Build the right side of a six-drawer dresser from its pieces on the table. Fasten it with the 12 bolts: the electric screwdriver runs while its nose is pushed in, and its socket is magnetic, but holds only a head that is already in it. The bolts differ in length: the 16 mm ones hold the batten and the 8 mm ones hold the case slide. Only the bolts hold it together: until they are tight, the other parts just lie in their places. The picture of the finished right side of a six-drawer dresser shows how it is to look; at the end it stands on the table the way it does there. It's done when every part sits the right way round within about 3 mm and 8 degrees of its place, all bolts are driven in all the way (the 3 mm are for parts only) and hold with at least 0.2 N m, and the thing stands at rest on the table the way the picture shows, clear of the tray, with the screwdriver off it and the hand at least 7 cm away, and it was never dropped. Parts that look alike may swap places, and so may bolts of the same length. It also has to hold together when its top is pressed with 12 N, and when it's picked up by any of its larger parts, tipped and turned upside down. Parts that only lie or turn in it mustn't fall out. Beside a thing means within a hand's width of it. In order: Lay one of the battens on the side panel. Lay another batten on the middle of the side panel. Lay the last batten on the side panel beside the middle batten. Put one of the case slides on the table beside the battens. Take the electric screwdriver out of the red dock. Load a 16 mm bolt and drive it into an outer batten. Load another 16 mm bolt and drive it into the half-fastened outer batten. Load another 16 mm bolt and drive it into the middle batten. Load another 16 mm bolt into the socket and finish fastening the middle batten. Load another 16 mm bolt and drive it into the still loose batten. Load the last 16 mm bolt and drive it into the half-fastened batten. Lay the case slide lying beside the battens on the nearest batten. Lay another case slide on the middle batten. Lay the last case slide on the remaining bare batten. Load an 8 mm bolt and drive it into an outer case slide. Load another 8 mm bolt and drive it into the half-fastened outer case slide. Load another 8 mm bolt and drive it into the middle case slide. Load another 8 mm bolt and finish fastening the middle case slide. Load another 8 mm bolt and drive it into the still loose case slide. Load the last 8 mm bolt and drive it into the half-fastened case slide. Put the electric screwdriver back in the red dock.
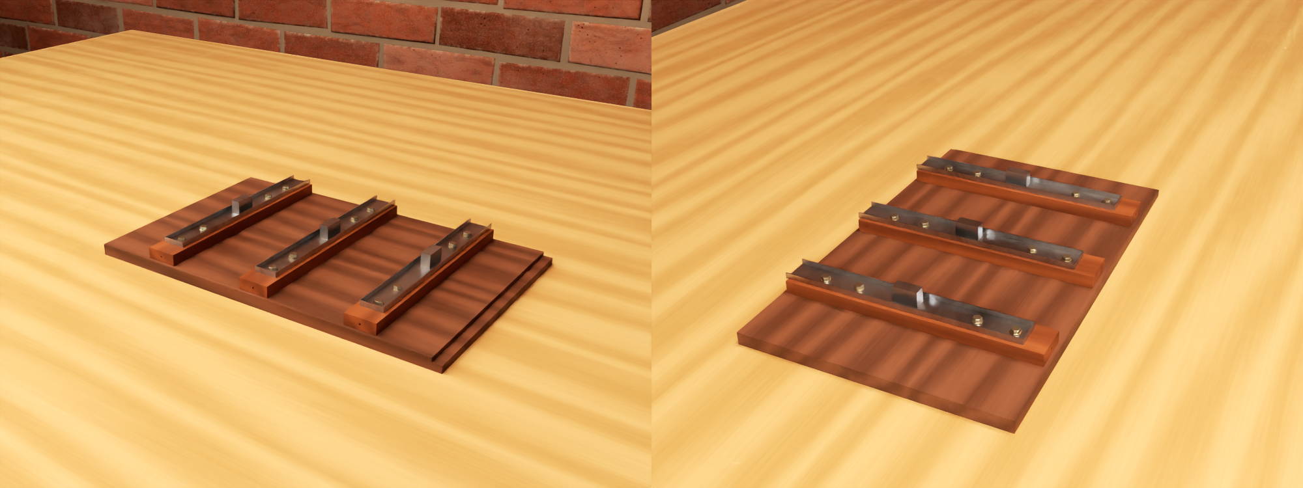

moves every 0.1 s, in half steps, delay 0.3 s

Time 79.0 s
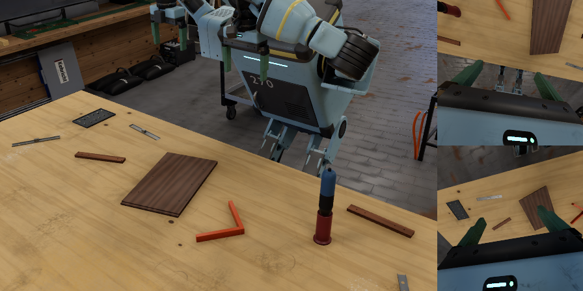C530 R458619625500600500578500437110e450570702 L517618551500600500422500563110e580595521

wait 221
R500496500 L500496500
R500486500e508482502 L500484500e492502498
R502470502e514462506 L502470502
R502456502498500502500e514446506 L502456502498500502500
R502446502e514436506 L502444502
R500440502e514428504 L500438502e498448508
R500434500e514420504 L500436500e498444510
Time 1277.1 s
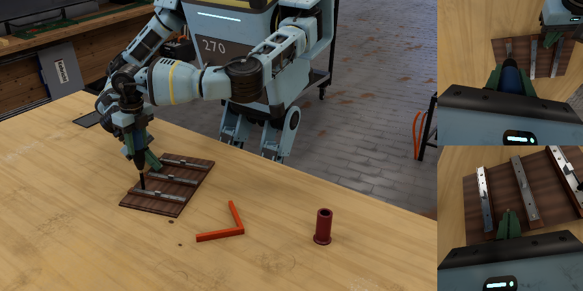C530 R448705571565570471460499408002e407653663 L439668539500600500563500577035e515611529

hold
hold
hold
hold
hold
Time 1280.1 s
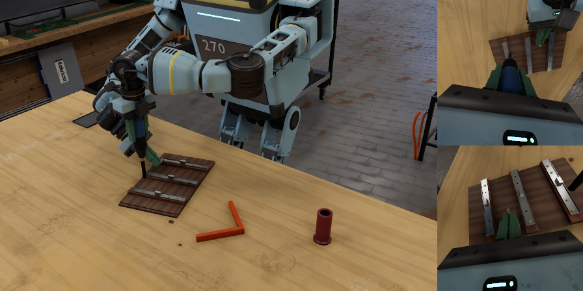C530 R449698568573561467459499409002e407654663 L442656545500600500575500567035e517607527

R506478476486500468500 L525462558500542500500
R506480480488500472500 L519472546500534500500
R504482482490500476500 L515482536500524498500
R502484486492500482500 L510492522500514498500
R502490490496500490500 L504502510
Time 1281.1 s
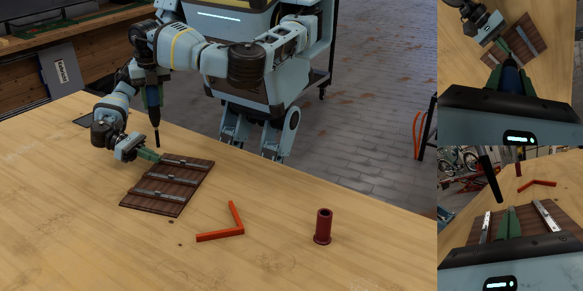C530 R451689560589523461460500409002e416660655 L450645563501600500596499528035e516601527

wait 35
R500498502
R500492506
R500486510502502502500
R498482512
R498484510500500500500
R500488506
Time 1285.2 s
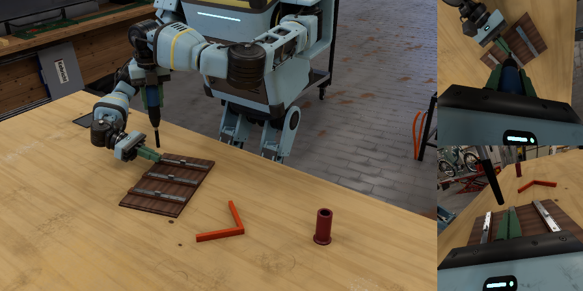C530 R451687560589523460459500409002e415659657 L450645563501600500596499528035e516601527

R500490502
R500492500
R500492500
R500494500
hold
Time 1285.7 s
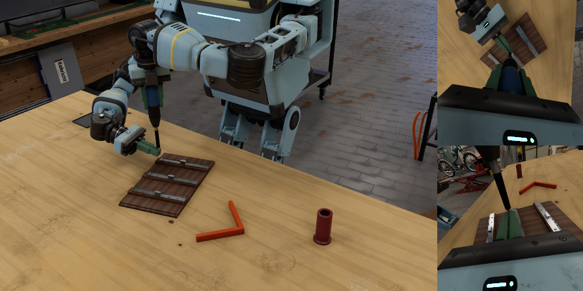C530 R451684562589524460459500409002e414659659 L450645563501600500596499528035e516601527

R498498498
R500498498
R502498498
R504498500
R504500504
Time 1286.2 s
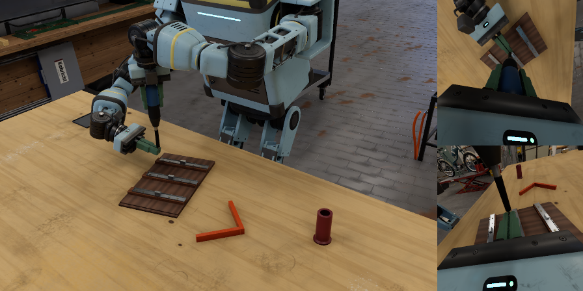C530 R450683562589524460459500409002e413658659 L450645563501600499596500528035e516601527

R502500506
R498500506
R496498502
R496498500
R496498496
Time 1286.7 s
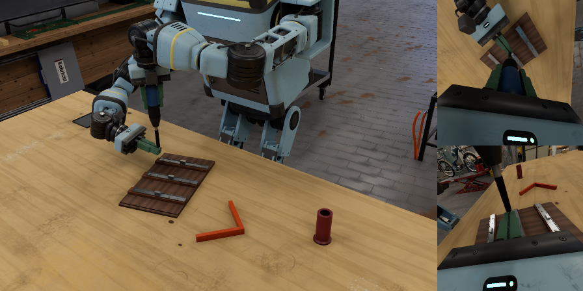C530 R451683563589524460459500409002e413659660 L450645563501600500596499528035e516601527

hold
R500498496 L500500500500486500500
R502498498 L500498500500460500500
R502498500 L498498500500442500500
R500500502 L498498500502438500500e500498498
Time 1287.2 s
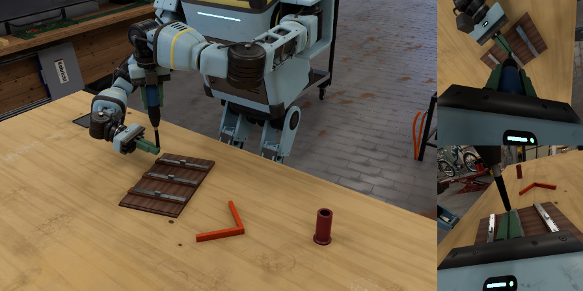C530 R450683562589524460459500409002e413658659 L450645563501600499596500529035e516601527

L498498498502436502500
L498498498500436502500
L498496498500436500500
L498498498500436500500
L500498498500436500500
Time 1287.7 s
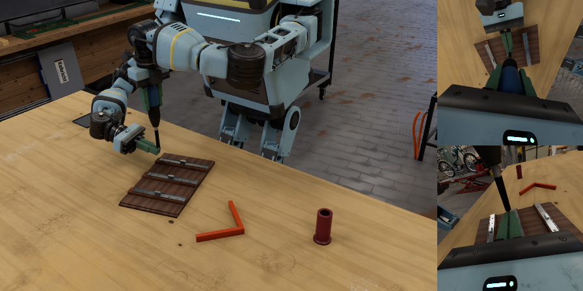C530 R450683562589524460459500409002e413659660 L449645563500600500567500575035e516602526

L500498498500436500500
L500498498500450500500
L500498500500476500500
hold
hold
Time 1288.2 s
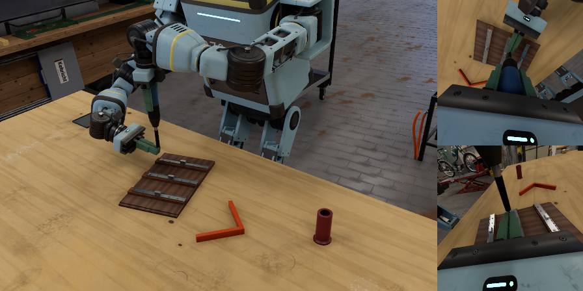C530 R450683562589524460459500409002e413659660 L449645562501600501513499599035e516603527

hold
hold
L500498500
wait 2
R502498500
R502496500
R504496500
R504496500
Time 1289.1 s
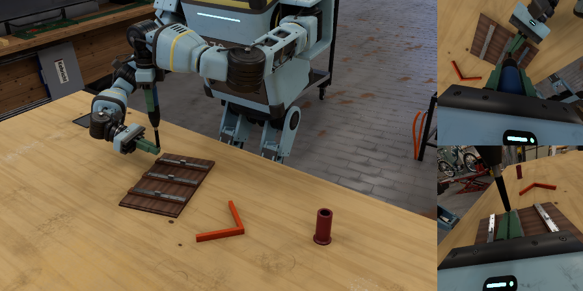C530 R450683562589524460459500409002e413659660 L449645562501600501507499600035e516603527

hold
R500496504
R498498502
R496498500
R498498498 L500502498498500502500
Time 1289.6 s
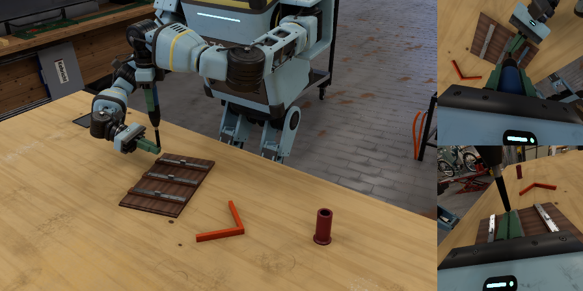C530 R451682562588524460459500409002e413659660 L449645562502600501507499600035e516603527

R500498496
R502498496
R504496498
R504496502 L500500502
R504496504 L500500502500502502500e502494498
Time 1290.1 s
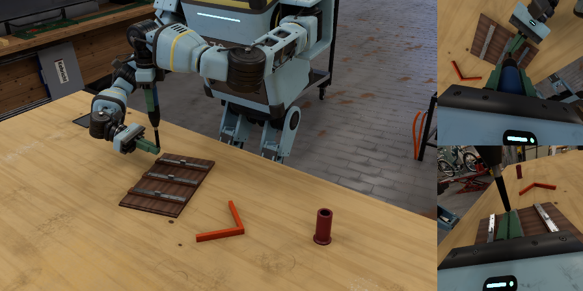C530 R450683562589524460459500409002e413659659 L449645562501600500507500600035e516603527

L498502502500522502500
R500498502 L498502502500548502500
L498502502500560504500
R500498500 L500500500500564504500
L500500500500566502500
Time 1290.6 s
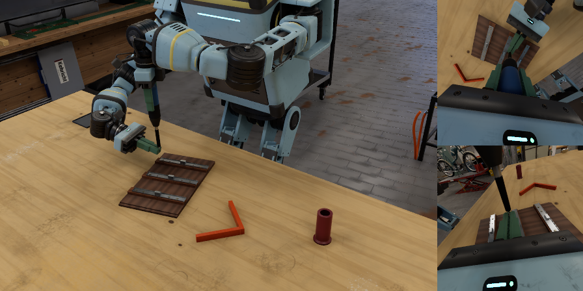C530 R451682562588524460459500409002e413659660 L449645562502600500524499597035e516602527

L500500500498564502500
L500500502498564502500e502492498
L500500502498564502500
L502500500500564502500
L502500500500562502500
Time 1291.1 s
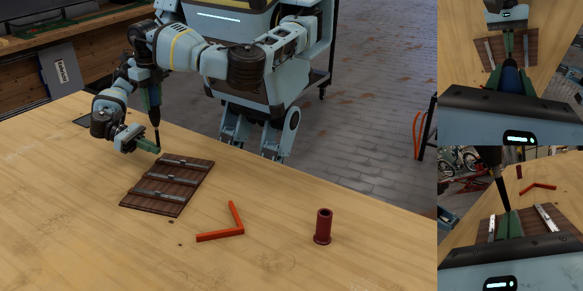C530 R451682562588524460459500409002e413659660 L450645563501600500576499565035e516602526

L500498500498544502500
hold
hold
hold
hold
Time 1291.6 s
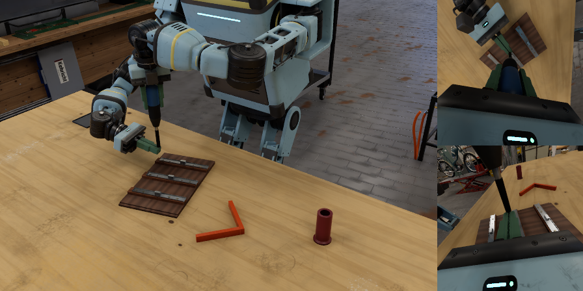C530 R451682562589524460459500409001e413659660 L450645563501600500596499527035e516601526

L500498500
hold
hold
hold
hold
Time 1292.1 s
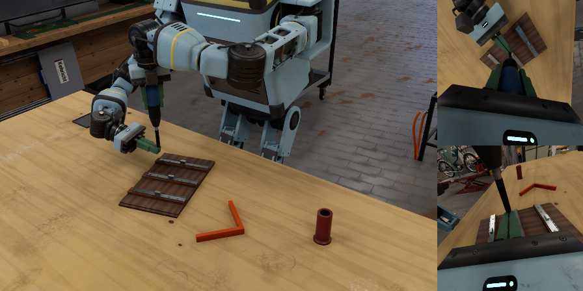C530 R451682562589524460459500409001e413659660 L450645563501600500596499527035e517602526

hold
R500498500
L498498500500498502500
L498498498500482502500
R502498500500500500515 L498498498500468500500
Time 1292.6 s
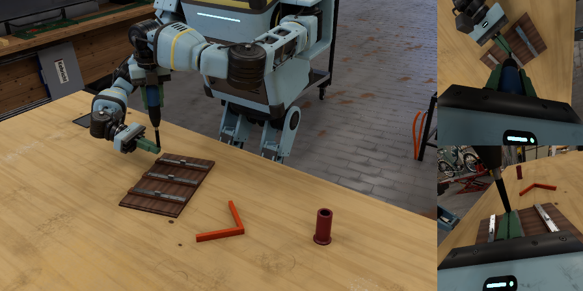C530 R451682562589524460459500409001e413659660 L450645563501600500596499527035e517602526

R502498500500500500507 L498498500498474500500
R500500500 L500498500498490502500
L500498500
L500498500
hold
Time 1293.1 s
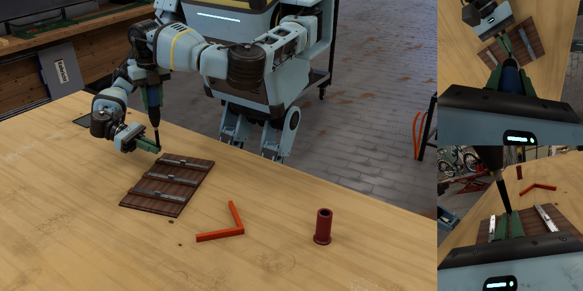C530 R451682562589524460459500409007e413659660 L450645563501600500590499543035e516602526

hold
R496500502
R490500506
R478502514
R466502521502500504500
R451504537506500508500 L506504498500494500500
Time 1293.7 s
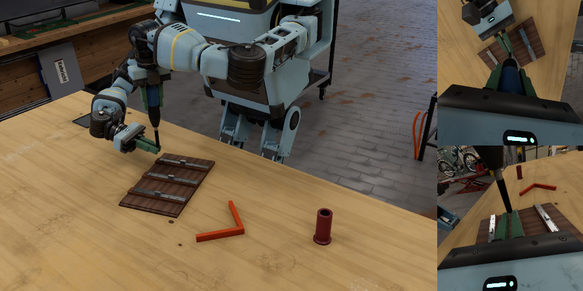C530 R450682563589524460459500409007e413659660 L450645563500600500590500543035e516602526

R441506555512500514500 L512510494500490500500
R445512569518500520500 L524520488500482500500e524508486
R449512577520500524500 L534530481500472500500
R449514579520500526500 L544544475500464500500
R445514579522500526500 L550552471502460500500
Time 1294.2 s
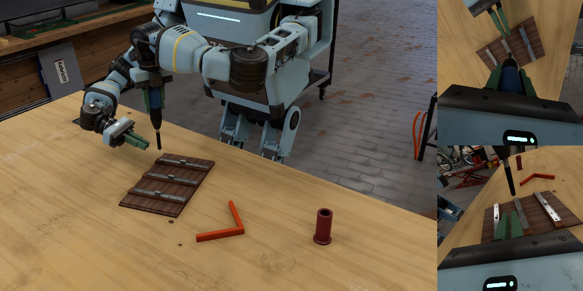C530 R437684575585536462458504409007e406653671 L452648561500600500586500550035e519603525

R443514579522500526500 L546548475502466500500
R443514581520502526500 L536544483500474498500
R441516585520502526500 L522538490500482498500
R439514587520502528500 L510528496
R439512587520502528500 L502516500500498500500
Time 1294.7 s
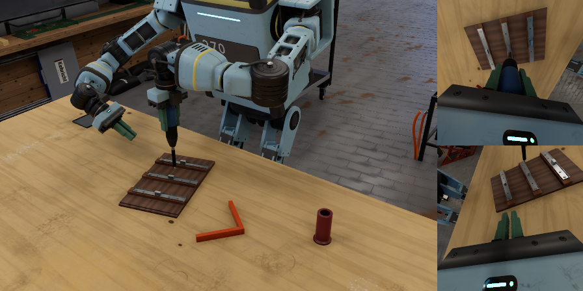C530 R423687597573562471455511411007e398641688 L464661555500600500566500575035e532612519

R443512585520504528500 L500510502
R443514585520504528500
R443512585520504528500 L500500500
R441512585520504528500 L500498500
R441512587518504528500
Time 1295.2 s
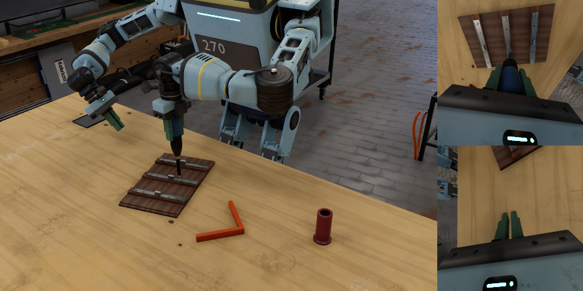C530 R408691619555582482450515415007e395630701 L465666554500600501563499577035e534614519

R441510585518506528500
R443508583518506530500
R443508581516506530500
R441508583516506530500
R441508583516506530500
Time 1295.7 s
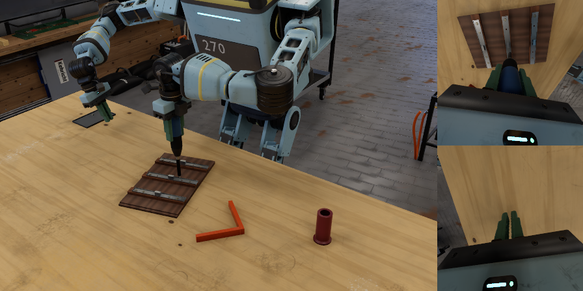C530 R391694645527596497441514421007e396612715 L465666554500600501564499577035e534615519

R441510583516506530500
R439510585514506530500
R439510583514506530500
R443510577512504528500
R451512565510504526500
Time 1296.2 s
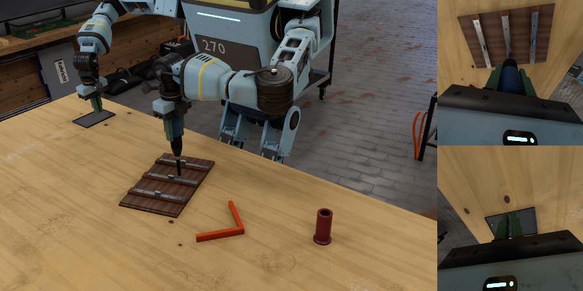C530 R375696668500599510433508426007e398599722 L465666554500600501564499577035e534615519

R465518547508504520500
R482522530506502512500
R490522514
R496516506
hold
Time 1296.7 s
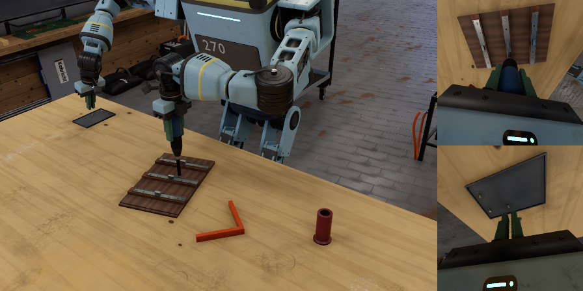C530 R364701684481596519430500429007e399595724 L465666554500600501564499577035e534615519

R502502500
hold
hold
hold
hold
hold
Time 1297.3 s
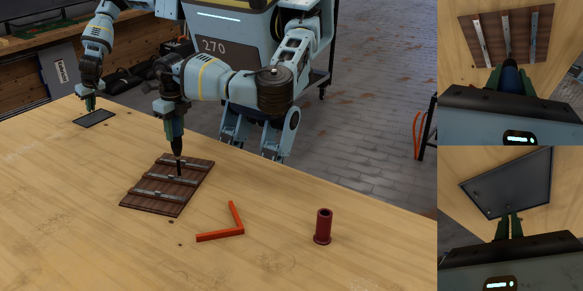C530 R364703684480596520430500429007e399596723 L465666554500600501564499577035e534615519

hold
hold
hold
hold
hold
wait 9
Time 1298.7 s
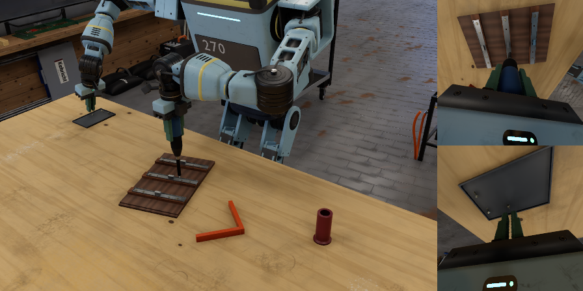C530 R364703684480596520430500429007e399596723 L465666554500600501564499577035e534615519

hold
hold
hold
hold
hold
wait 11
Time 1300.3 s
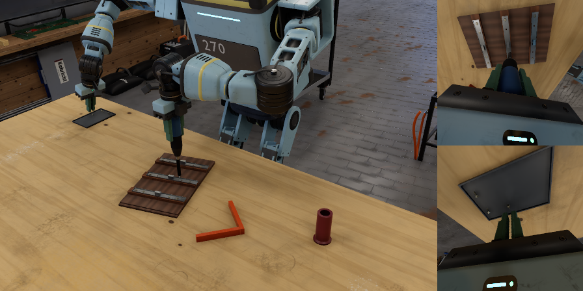C530 R364703684480596520430500429007e399596723 L465666554500600501564499577035e534615519

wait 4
L502498498
L504500496
L508502492
L508502492
L506502496
L504504498
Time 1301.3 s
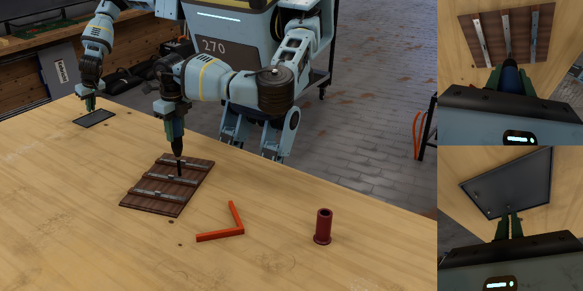C530 R364703684480596520430500429007e399596723 L466667553500600501564499577035e535615519

L502504500
L500504500
L500504500e500496498
hold
hold
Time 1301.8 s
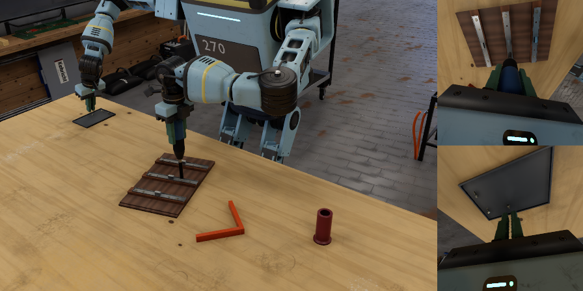C530 R364703684480596520430500429007e399596723 L467668553500600501564499577035e536616519

hold
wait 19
L502500502
L506504504
L502504502
R500500500 L492502498500498500500
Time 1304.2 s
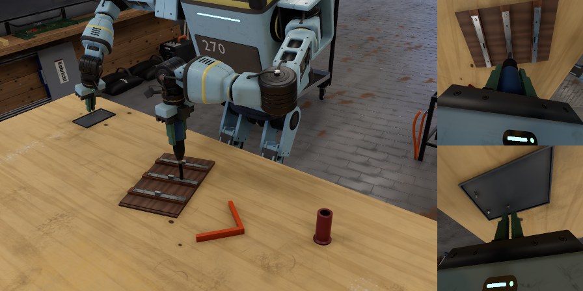C530 R364703684480596520430500429007e399596723 L467669553500600501564500577035e536615518

L494502496
L506500498
L506500500
L496500504
L494500502
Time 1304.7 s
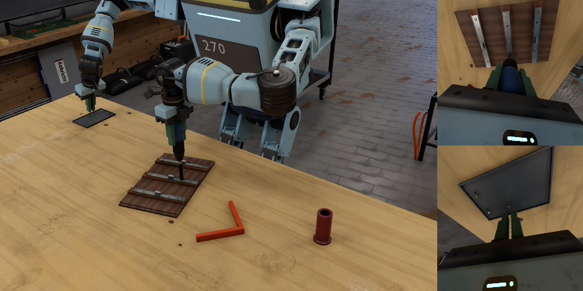C530 R364703684480596520430500429007e399596723 L467670553500600500563500578035e536615518

L500500494
L504500496
L502500506
L500500506
L496500496
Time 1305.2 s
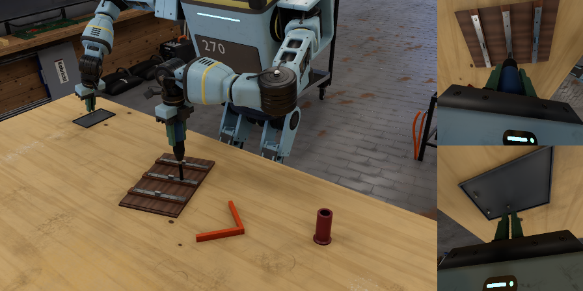C530 R364703684480596520430500429007e399596723 L467670552500600501563499578035e537616518

L496500492
hold
hold
hold
hold
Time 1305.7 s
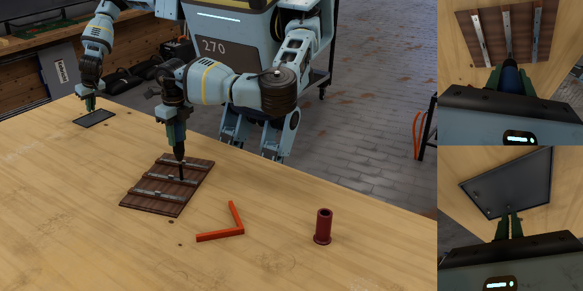C530 R364703684480596520430500429007e399596723 L467670552500600501563499578035e536616518

hold
hold
hold
hold
hold
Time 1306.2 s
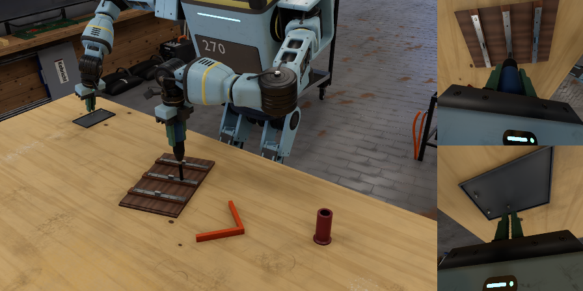C530 R364703684480596520430500429007e399596723 L467670552500600501563499578035e536616518

hold
hold
hold
hold
hold
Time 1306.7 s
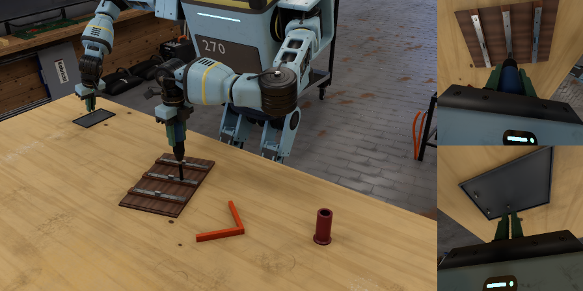C530 R364703684480596520430500429007e399596723 L467670552500600501563499578035e536616518

hold
hold
hold
hold
hold
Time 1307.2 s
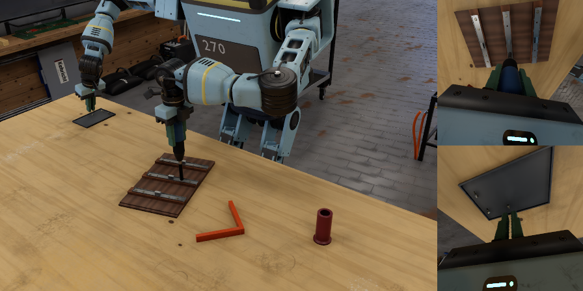C530 R364703684480596520430500429007e399596723 L467670552500600501563499578035e536616518

hold
hold
hold
hold
hold
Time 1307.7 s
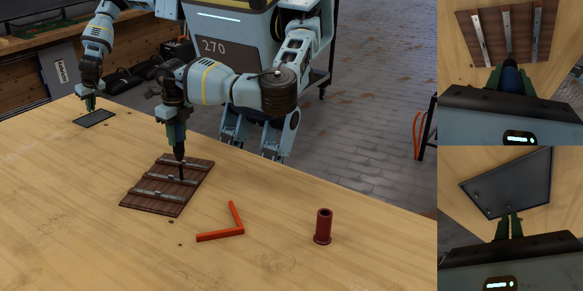C530 R364703684480596520430500429007e399596723 L467670552500600501563499578035e536616518

hold
hold
hold
hold
L502502502
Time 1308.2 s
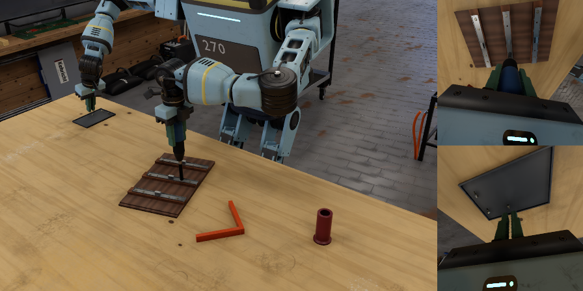C530 R364703684480596520430500429007e399596723 L467670552500600501563499578035e536616518

L504502506
L504504506
hold
hold
L502502502
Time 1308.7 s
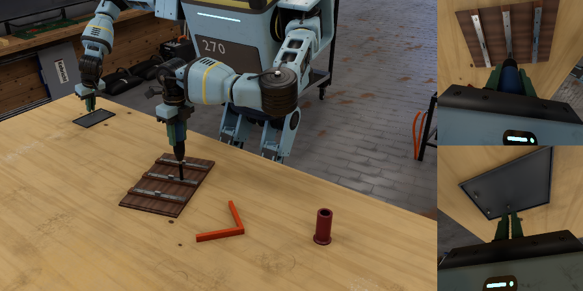C530 R364703684480596520430500429007e399596723 L467670553499600500563501578035e536616518

hold
hold
hold
hold
hold
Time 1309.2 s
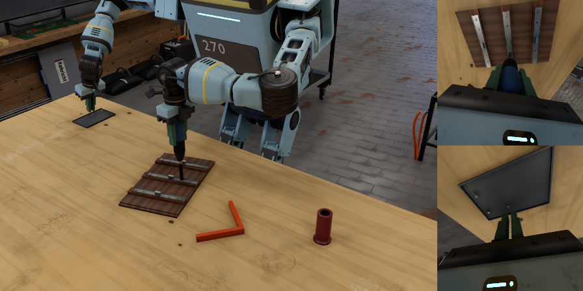C530 R364703684480596520430500429007e399596723 L467670553499600499563501578035e537616518

hold
hold
hold
hold
hold
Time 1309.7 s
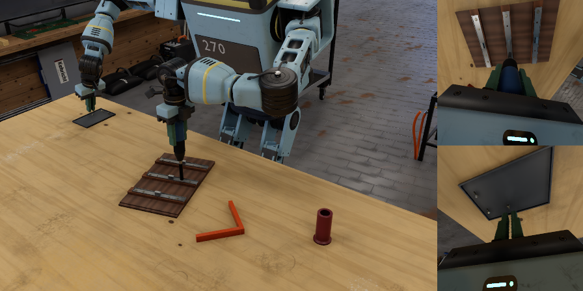C530 R364703684480596520430500429007e399596723 L467670553499600499563501578035e537616518

hold
hold
hold
hold
hold
